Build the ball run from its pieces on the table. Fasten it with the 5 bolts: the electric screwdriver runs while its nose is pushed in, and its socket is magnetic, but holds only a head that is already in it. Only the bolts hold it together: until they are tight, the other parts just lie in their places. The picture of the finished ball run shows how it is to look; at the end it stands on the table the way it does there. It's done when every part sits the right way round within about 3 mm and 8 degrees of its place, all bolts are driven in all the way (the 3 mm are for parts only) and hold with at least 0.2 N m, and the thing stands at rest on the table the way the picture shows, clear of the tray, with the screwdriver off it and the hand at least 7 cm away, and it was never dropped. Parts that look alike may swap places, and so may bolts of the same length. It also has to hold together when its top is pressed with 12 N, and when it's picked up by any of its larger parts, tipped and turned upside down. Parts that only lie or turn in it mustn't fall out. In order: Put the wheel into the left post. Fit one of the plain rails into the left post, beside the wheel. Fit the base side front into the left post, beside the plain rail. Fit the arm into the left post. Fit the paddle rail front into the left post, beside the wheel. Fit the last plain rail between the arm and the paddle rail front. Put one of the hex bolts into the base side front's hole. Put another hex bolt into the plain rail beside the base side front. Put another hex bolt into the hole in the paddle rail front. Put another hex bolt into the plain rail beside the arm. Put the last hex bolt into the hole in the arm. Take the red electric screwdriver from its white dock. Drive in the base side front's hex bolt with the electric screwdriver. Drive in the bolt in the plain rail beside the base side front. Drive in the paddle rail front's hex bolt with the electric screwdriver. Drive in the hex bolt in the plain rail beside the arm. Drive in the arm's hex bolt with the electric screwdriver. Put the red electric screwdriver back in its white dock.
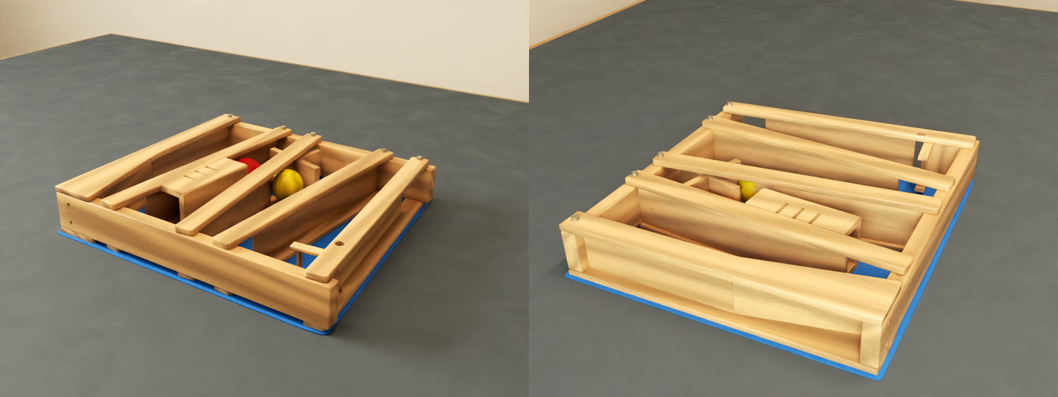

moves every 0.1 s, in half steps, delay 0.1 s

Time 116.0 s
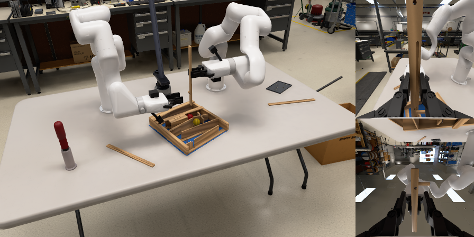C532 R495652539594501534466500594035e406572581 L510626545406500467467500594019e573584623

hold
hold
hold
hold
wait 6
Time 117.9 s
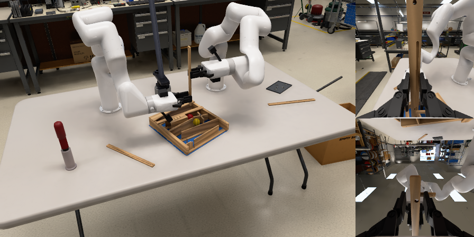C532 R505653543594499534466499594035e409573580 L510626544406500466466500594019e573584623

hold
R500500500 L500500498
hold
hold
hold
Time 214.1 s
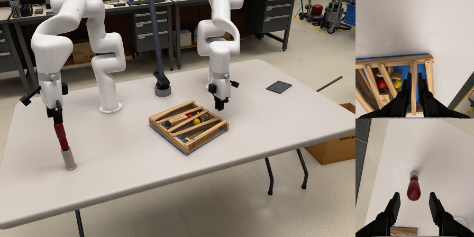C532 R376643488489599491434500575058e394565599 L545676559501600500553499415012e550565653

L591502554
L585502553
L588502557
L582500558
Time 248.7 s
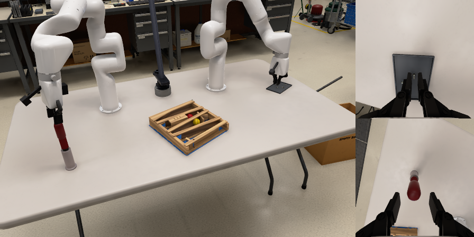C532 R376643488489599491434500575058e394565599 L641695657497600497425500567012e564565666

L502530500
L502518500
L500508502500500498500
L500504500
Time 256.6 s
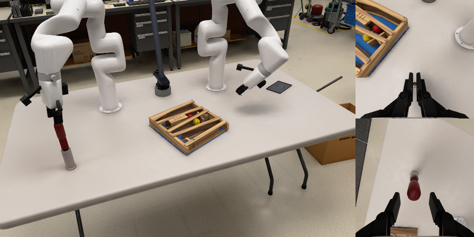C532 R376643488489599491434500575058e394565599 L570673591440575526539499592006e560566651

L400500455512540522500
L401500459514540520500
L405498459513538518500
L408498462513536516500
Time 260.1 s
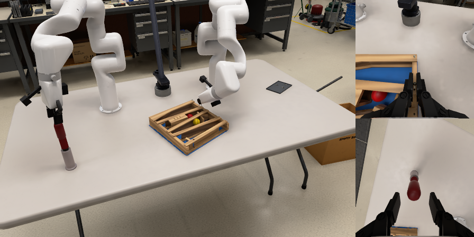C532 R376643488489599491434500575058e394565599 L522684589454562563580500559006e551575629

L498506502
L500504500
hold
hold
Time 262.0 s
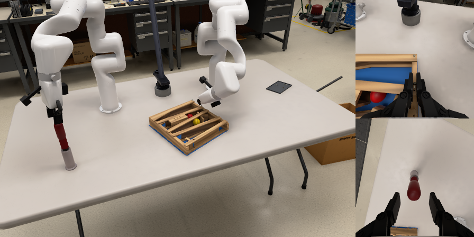C532 R376643488489599491434500575058e394565599 L522685589454562563580500559006e551575629

hold
hold
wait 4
L500500500
L500498498
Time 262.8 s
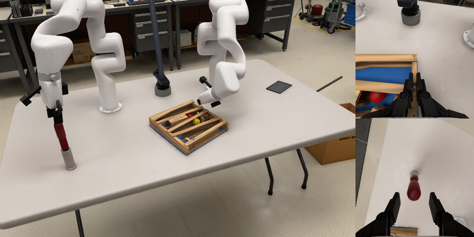C532 R376643488489599491434500575058e394565599 L522685589454562563580500559006e551575629

Le492500499
L501498496
L503500495
L503502495
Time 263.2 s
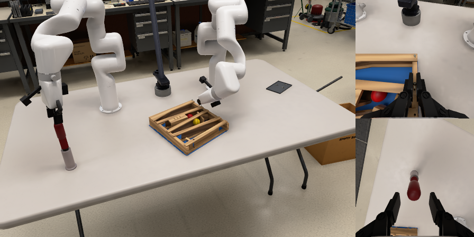C532 R376643488489599491434500575058e394565599 L522685589454562563580500559006e550575629

L502502498
L502502498
hold
L502500498
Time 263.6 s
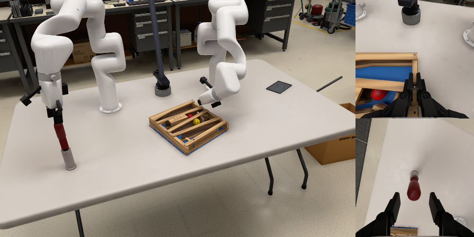C532 R376643488489599491434500575058e394565599 L523685588454562563580500559006e550575628

L502500498
hold
L502500500502500502500
L504500497503500504500
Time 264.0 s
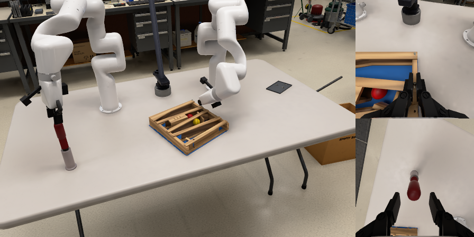C532 R376643488489599491434500575058e394565599 L523685588454562563580500559006e550576628

L502502498507500505500
L502502498509500506500
L500502498512500508500
L500502500512500510500
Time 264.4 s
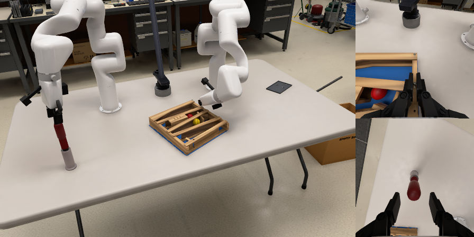C532 R376643488489599491434500575058e394565599 L523685587451557566580500559006e551578625

L500502500512500510500
L502502498512500510500
L504502497516500511500
L503502495516500511500
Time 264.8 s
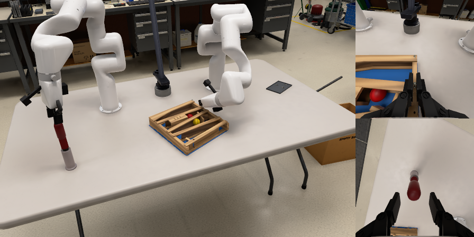C532 R376643488489599491434500575058e394565599 L524685587447546571580500559006e553582619

L502500498510500508500
L500500498
hold
hold
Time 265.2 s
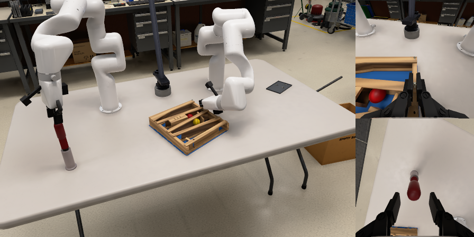C532 R376643488489599491434500575058e394565599 L524686586445539574580500559006e554586615

hold
hold
hold
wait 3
L500500500500500500514
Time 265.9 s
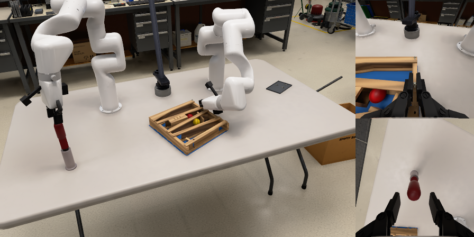C532 R376643488489599491434500575058e394565599 L524686586445540574580500559006e554586615

L500500500500500500506
hold
hold
hold
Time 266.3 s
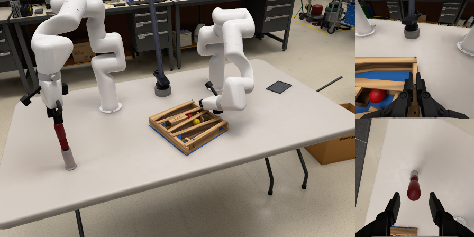C532 R376643488489599491434500575058e394565599 L524686586445540574580500559006e554586615

hold
hold
hold
hold
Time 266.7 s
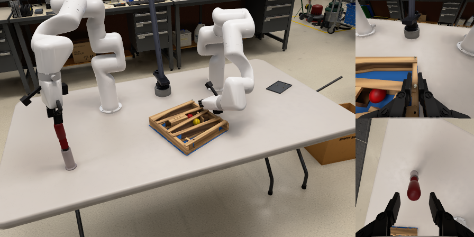C532 R376643488489599491434500575058e394565599 L524686586445540574580500559012e554586615

L502496500
L504492499
L507484493495500497500
L509478484490500492500
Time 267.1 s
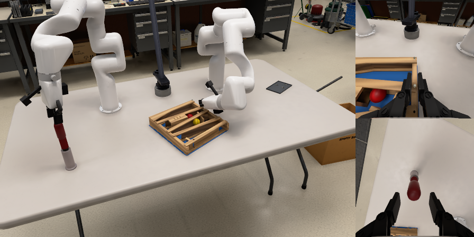C532 R376643488489599491434500575058e394565599 L524685586446540574580500559012e555586615

L519472468483500487500
L525472461476500482500
L526478463476500482500
L516484475483500487500
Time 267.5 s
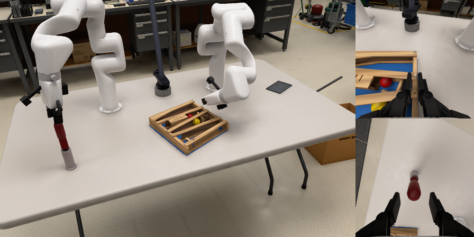C532 R376643488489599491434500575058e394565599 L529679580450555567580500560012e554581620

L510494488493500493500
hold
hold
hold
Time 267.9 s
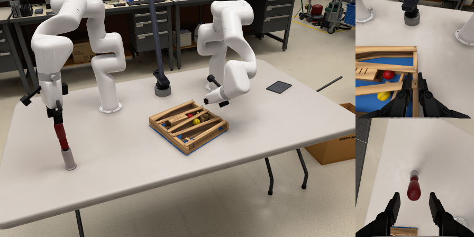C532 R376643488489599491434500575058e394565599 L530678577453560564580500559012e553579623

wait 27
L502498502
L506494501498496498500
L517490505496490499500
L537486512495478495500
L557488520492466491500
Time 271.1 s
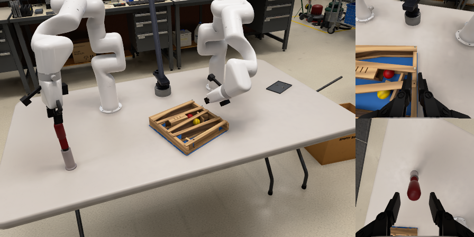C532 R376643488489599491434500575058e394565599 L532677578451562562579500562012e554577625

L578490524490452488500
L591498530489444486500
L598502533489440484500
L598504533490438481500
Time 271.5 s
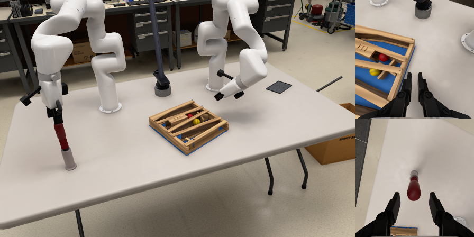C532 R376643488489599491434500575058e394565599 L547675583440569540555499584012e557570640

L598504533492438481500
L600502534494438481500
L596498537498442480500
L594498544500444480500
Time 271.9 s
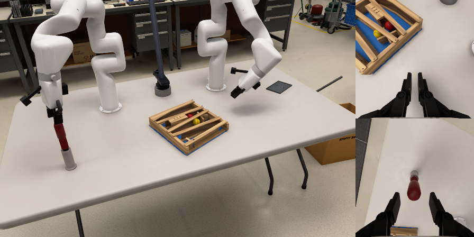C532 R376643488489599491434500575058e394565599 L568676589439579508512500599012e558565657

L597498549502442479500
L598500555504442479500
L596498558507442480500
L592498558507442482500
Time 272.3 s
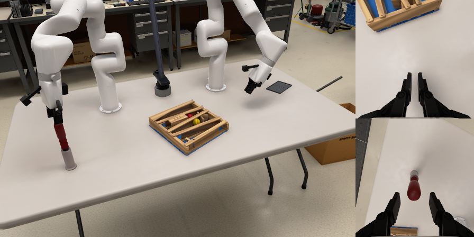C532 R376643488489599491434500575058e394565599 L588676600452587486470499595012e554564672

L591500563509442482500
L587500563513442483500
L583502566516442485500
L578502569516442487500
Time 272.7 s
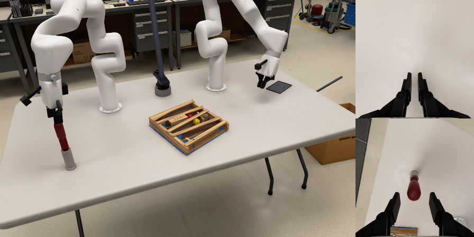C532 R376643488489599491434500575058e394565599 L607675613472593475433499574012e549565680

L582502572518440487500
L584500568518442488500
L581508573519442490500
L577516577519442494500
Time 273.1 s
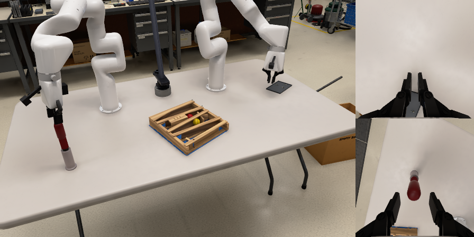C532 R376643488489599491434500575058e394565599 L624676627490597478408499540012e546565680

L576520580522442496500
L574520580522442498500
L572518582520442500500
L566522579520444500500
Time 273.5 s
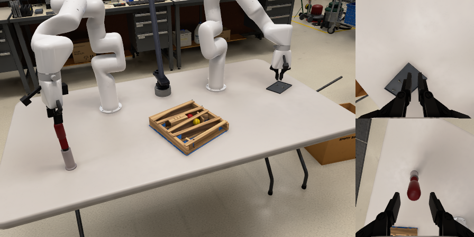C532 R376643488489599491434500575058e394565599 L640679644499599489400499498012e553564673

L555528567518452501500
L538536550513464502500
L524540532509478502500
L514538520504488501500
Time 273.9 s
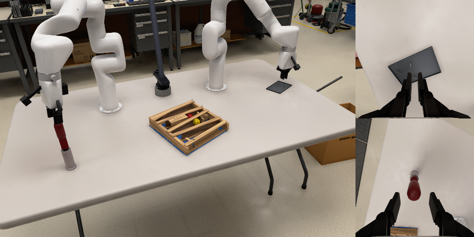C532 R376643488489599491434500575058e394565599 L651685658499600501407499464012e564565666

L503528506
L500512502
hold
L500502498
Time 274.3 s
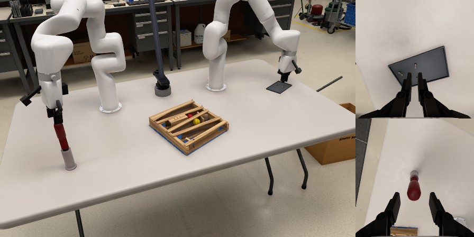C532 R376643488489599491434500575058e394565599 L653691661498600503409499459012e570567663

hold
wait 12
L500504500
L498514502500502500500
L496528503500506500500
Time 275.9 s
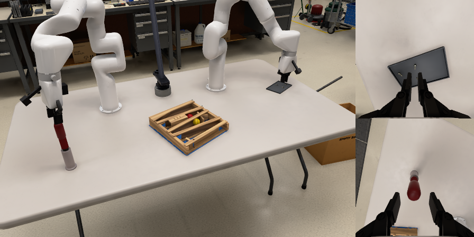C532 R376643488489599491434500575058e394565599 L653691660499600503409500459012e570567663

L498538502502506500500
L500542500502506500500
L500532500
L498520502
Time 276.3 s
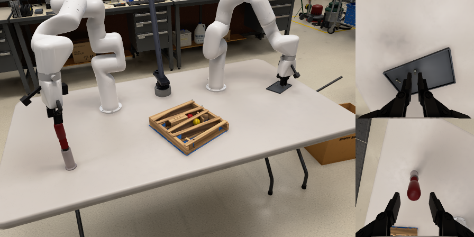C532 R376643488489599491434500575058e394565599 L652698661498600503407500463012e575568660

L500510502
L498506500
hold
hold
hold
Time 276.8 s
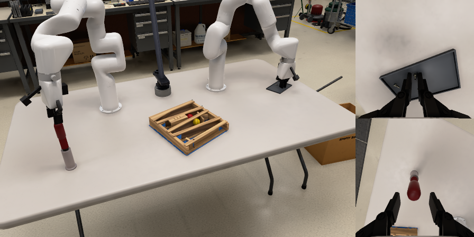C532 R376643488489599491434500575058e394565599 L652701661499600503407500463012e577569659

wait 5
L500502500500500500494
L500502500500500500494
L500502500500500500494
hold
L500502500500500500493
hold
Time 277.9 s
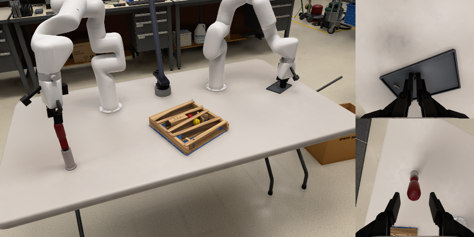C532 R376643488489599491434500575058e394565599 L652701661499600503407500463007e577569659

hold
hold
hold
L498500500
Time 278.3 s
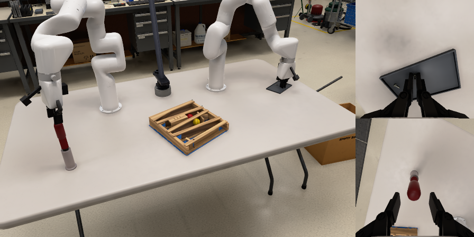C532 R376643488489599491434500575058e394565599 L652701661499600503407500463006e577569659

L496498501
L491496504
L487494506
L485496509
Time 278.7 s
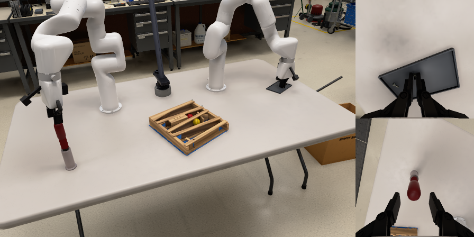C532 R376643488489599491434500575058e394565599 L651701661499600503407500463006e576569659

L485500509
L491502506
L492504503
hold
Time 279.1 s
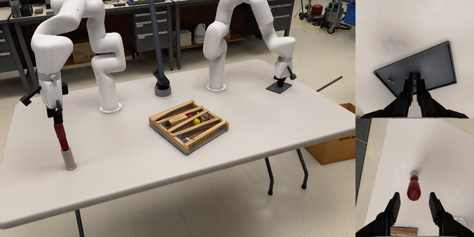C532 R376643488489599491434500575058e394565599 L649701663499600503407500463006e574568661

L500502500500500500514
L502500500500500500506
L500500500
hold
